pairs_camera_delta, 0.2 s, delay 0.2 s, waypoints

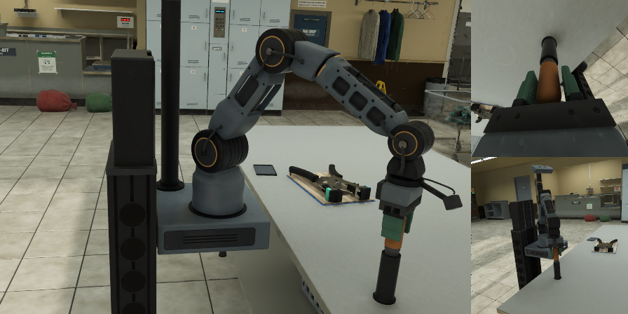R 329 147 954, -5 95 29, -62 20 -76, 41. Base. Camera 567, 5 -96 -29

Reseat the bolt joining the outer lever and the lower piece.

position x=+1 y=-21 z=-5 rotation rx=-0.4 ry=+0.1 rz=-0.2 grip=+11
